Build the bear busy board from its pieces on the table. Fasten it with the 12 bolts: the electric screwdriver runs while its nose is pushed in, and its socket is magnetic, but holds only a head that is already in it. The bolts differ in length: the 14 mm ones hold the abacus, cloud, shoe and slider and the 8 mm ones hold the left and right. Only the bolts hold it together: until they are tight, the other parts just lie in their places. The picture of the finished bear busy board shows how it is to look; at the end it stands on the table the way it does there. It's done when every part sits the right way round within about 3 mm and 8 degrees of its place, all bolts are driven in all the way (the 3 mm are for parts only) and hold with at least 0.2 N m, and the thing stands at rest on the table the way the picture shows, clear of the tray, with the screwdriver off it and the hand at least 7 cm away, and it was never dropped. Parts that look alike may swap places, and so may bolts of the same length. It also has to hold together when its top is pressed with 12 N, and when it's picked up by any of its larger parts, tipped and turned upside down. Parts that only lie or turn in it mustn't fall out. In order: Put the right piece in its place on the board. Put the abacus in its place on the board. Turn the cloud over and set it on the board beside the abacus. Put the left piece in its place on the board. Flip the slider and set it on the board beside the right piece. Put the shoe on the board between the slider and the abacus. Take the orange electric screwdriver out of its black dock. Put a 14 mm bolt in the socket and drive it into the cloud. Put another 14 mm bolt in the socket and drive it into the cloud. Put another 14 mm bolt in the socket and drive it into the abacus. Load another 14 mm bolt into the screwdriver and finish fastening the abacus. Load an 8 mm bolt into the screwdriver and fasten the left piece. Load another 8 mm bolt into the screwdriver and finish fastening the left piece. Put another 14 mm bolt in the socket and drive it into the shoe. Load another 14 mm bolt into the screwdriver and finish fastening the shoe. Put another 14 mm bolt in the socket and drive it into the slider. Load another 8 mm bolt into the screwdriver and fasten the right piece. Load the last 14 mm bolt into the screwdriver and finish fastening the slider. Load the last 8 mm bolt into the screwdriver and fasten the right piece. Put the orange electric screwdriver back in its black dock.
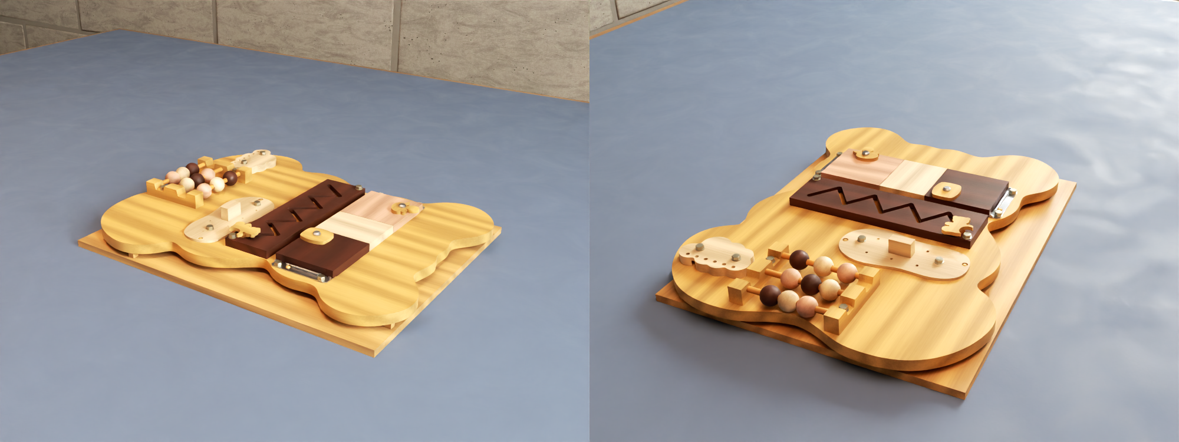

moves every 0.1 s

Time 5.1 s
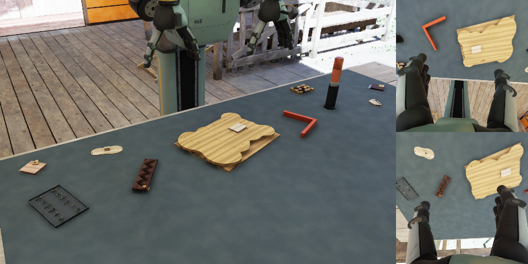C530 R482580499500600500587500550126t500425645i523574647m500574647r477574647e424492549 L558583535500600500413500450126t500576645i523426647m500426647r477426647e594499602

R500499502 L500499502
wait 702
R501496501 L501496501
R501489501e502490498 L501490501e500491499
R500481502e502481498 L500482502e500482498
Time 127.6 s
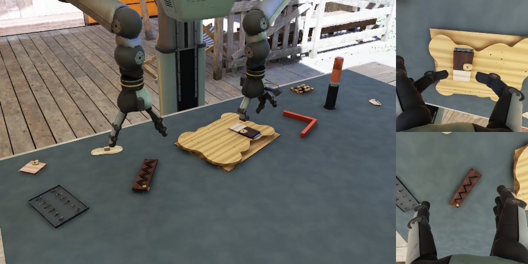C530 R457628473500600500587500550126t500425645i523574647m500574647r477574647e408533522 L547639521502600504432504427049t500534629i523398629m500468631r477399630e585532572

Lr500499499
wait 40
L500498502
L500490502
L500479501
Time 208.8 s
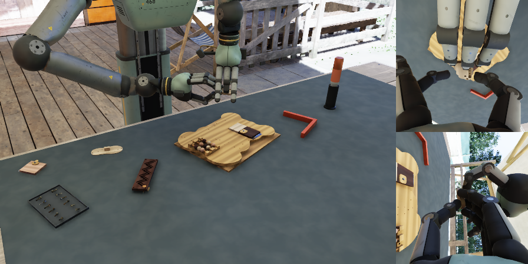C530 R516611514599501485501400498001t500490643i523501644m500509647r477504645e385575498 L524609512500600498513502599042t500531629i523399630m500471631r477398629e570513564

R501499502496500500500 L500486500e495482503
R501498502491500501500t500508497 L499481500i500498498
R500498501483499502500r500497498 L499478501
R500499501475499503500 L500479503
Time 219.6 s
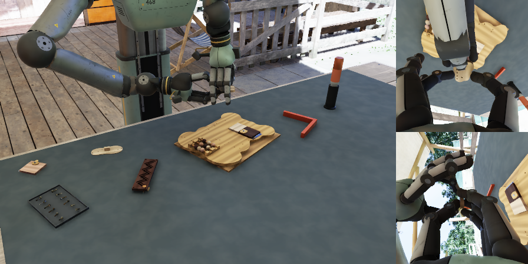C530 R516611514599501485499600502002t500489644i523500644m500509647r477503646e390571494 L525610513518598503537490592028t500524629i523423645m500479631r477423645e556503558

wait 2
Rt500507497m500488495r500499500
Rt500503499m500495498
Rt500499500m500501500r500501500
Ri500501500
Rt500499500i500502500r500501500
Rt500499500m500500499r500502500
Rt500497500i500504500m500502499r500504500
Rt500493500i500510501m500507499r500511500
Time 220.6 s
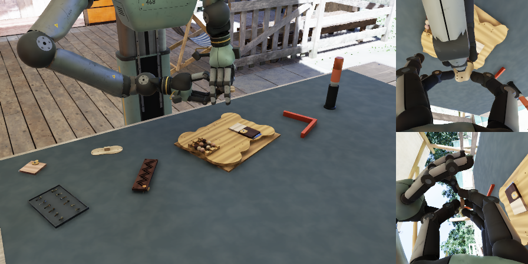C530 R516610514599501485499600502007t500487645i523502644m500512646r477506645e390571494 L525610513518598503537490592028t500524629i523423645m500479631r477423645e556503558

Rt500490500i500516502m500511500r500517501
Rt500489500i500517502m500510500r500516501
Rt500493500i500513502r500510501
Rt500497500m500502500
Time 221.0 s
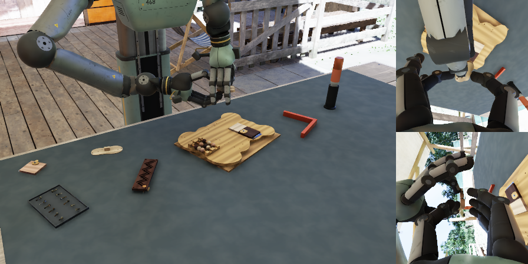C530 R517610514599501484499600502027t500477645i523520646m500522646r477522646e390571494 L525610513518598503537490592028t500524629i523423645m500479631r477423645e556503558

Rr500501500
hold
hold
R498499502
R495499502
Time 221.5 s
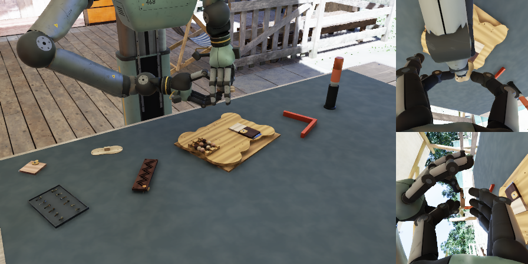C530 R516610514599501485499600502028t500476645i523521646m500522646r477522646e390571494 L525610513518598503537490592028t500524629i523423645m500479631r477423645e556503558

R492499502
R490499503
R487499504e483501507
R484499504
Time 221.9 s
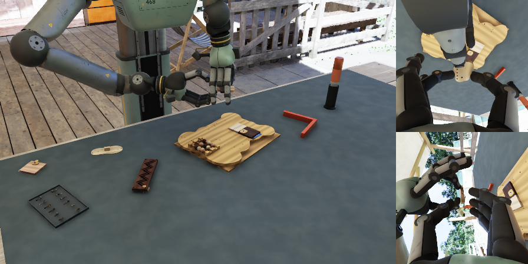C530 R511610515599501484499600502028t500476645i523521646m500522646r477522646e385571496 L525610513518598503537490592028t500524629i523423645m500479631r477423645e556502558

R479500505
R474500505501500500500e473495509
R465501502504500502500e460488515
R457502499507500505500 L500500501
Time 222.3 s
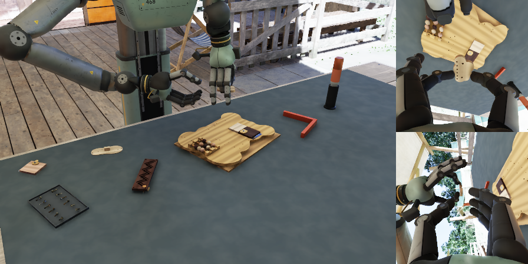C530 R497611516599504484497600506028t500476645i523521646m500522646r477522646e372568501 L525610513518598503537490592028t500524629i523423645m500479631r477423645e556502558

R454505493513500509500e449468522 L493507501500503501500
R453508487518501512500 L485516501500506503500
R455509484520503513500 L477525501500509505500
R457509483520504514500 L472531500500511506500
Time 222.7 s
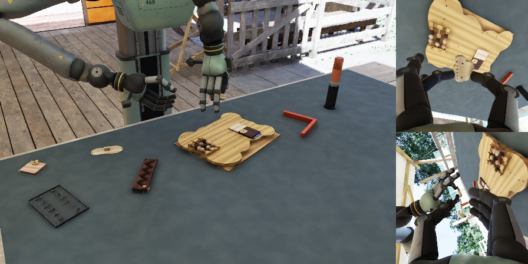C530 R477615510596525485481592533028t500476645i523521646m500522646r477522646e350553512 L517618513513599502547492588028t500524629i523422645m500479631r477423645e554507555

R457509483520505515500 L469533502500512506500e489522486
R456508485520506515500 L466532504500513507500
R456508485520507515500 L466533504499513507500
R457510485519508515500 L469534503499512506500
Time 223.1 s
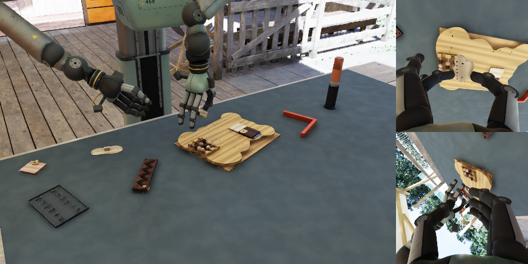C530 R457620503586550487468572562028t500476645i523522646m500522646r477522646e337539528 L502633514504600501564497577028t500525630i523422645m500479631r477423645e550518550

R456510485518510516500 L474532502499510505500e487523491
R455510486518511516500 L481529501498507504500
R455510486517511516500 L488525501499504503500
R457508485516512515500 L495521500
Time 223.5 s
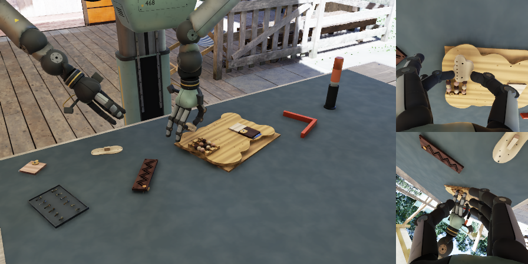C530 R436625497570571490467544583028t500476645i523522646m500522646r477522646e332533539 L494646514499600500570501571028t500525630i523422645m500479631r477423645e545527547

R458509485515513516500 L499513500
R458511484514514516500 L500503500499500500500
R457511483513515516500
R457510483512516517500 L500499502
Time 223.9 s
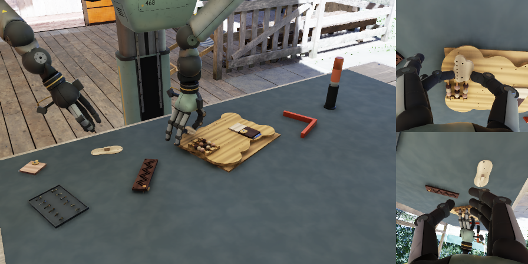C530 R416630490550587494480518596028t500476645i523522646m500522646r477522646e332531541 L494648513499600499570501571028t500525630i523422645m500479631r477423645e544530546

R457511483511517517500
R459512484510516517500
R459512484509517517500 L501499501
R457512484507518517500
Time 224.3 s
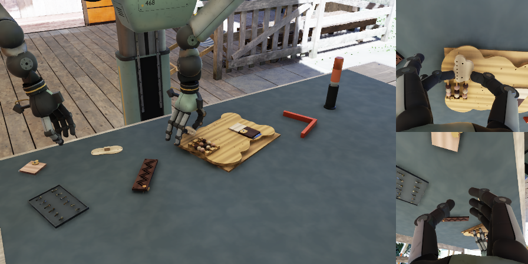C530 R396636483526597498505501600028t500476645i523522646m500522646r477522646e333532536 L494648513499600499570501571028t500525630i523422645m500479631r477423645e544530546

R458511485506517517500
R461510486505517517500
R470507487503514514500 Lm500521489
R479505490502510510500
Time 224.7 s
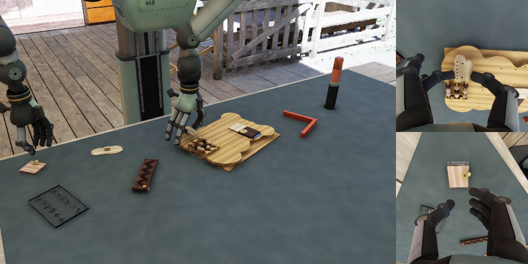C530 R380640477504600501528498596028t500476645i523522646m500522646r477522646e336534529 L494648513499600499570501571028t500525630i523422645m500479631r477423645e544530546

R489502495501505506500
hold
hold
hold
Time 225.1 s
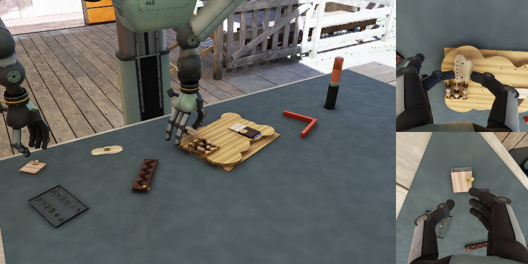C530 R378640476501600502531498595028t500476645i523522646m500522646r477522646e337535528 L494648513499600499570501571028t500525630i523422645m500480631r477423645e544530546

hold
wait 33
L500500501t500488493m500518490
L500503500499501498500t500491495m500515493
L499506498497501496500t500493496m500512495
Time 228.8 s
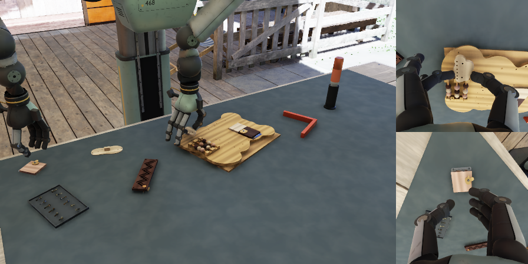C530 R378640476501600502530498595028t500476645i523522646m500522646r477522646e337535527 L494649513500600499571501571028t500525630i523422645m500480631r477423645e543530546

L499507498497501496500t500494497m500510496
L500507498497501496500t500495497m500508496
Lt500496498m500507497
Li500499500m500506497r500498500
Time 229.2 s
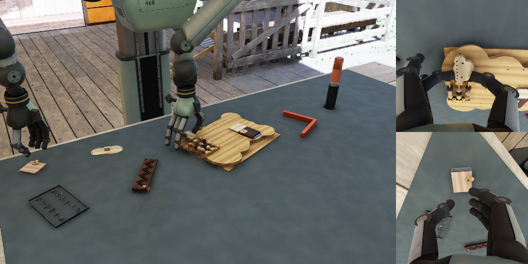C530 R378640476501600502530498595028t500476645i523522646m500522646r477522646e337535527 L494652512505600495572500570028t500525629i523422645m500479631r477423645e540532544

Lt500497498i500497499r500497499
Li500495498m500505498r500495498
Li500494497r500495497
Li500494497m500504498r500494497
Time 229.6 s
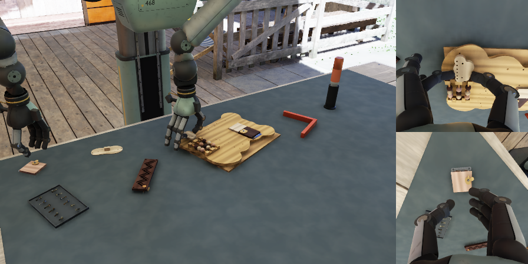C530 R378640476501600502530498595028t500476645i523522646m500522646r477522646e337535527 L494652512505600495572500570028t500525629i523418643m500480631r477418643e540532545

Li500494497r500495497
Lt500498499i500495497r500495497
L500500502
Li500498498r500497498
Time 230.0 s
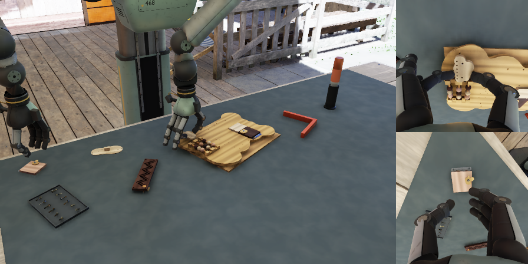C530 R378640476501600502530498595028t500476645i523522646m500522646r477522646e337535527 L494652512505600495572500570028t500525629i523412640m500479631r477412640e540532545

Li500498499
Li500498499r500498499
hold
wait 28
L500500501499500501500e503505501
